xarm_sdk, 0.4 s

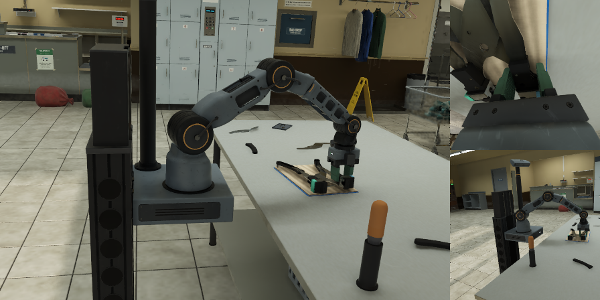R 610 111 43, 1 -3 -100, 99 12 0, 40. Base. Camera -88 -1257 567, 19 94 -29, 98 -18 5
arm.set_servo_cartesian([609.6, 111.0, 42.9, 179.9, 2.0, 97.2])
arm.set_gripper_position(363)
base.move(0.0, 0.0, 0.0)

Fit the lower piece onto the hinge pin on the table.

arm.set_servo_cartesian([610.8, 111.2, 40.0, 180.0, 1.8, 97.0])
arm.set_gripper_position(272)
base.move(0.1, 0.0, 0.0)
